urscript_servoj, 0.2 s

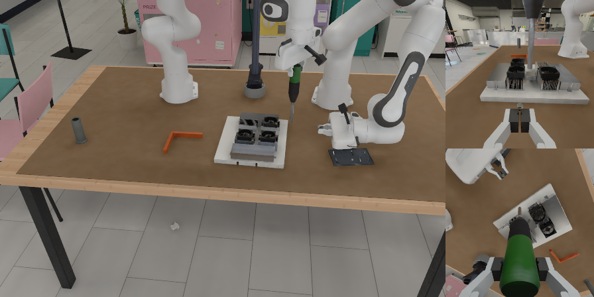R joints 23 21 37 96 -13 68 11, 430 168 328, -1 -1 -100, 79 -61 0, 37. L joints -65 45 43 139 54 69 21, 450 277 103, 0 -100 -1, -100 0 0, 2. Camera 1746 107 939, -80 -12 -59, -13 99 -3
servoj([0.4093, 0.3629, 0.6374, 1.6706, -0.2343, 1.1903, 0.1865]) # right
rq_move(138) # right
servoj([-1.1329, 0.7848, 0.7546, 2.4190, 0.9344, 1.1960, 0.3612]) # left
rq_move(248) # left

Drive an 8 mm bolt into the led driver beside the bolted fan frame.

servoj([0.5064, 0.4746, 0.5972, 1.4896, -0.2738, 1.2584, 0.3839]) # right
rq_move(255) # right
servoj([-1.1332, 0.7852, 0.7543, 2.4185, 0.9339, 1.1971, 0.3611]) # left
rq_move(241) # left
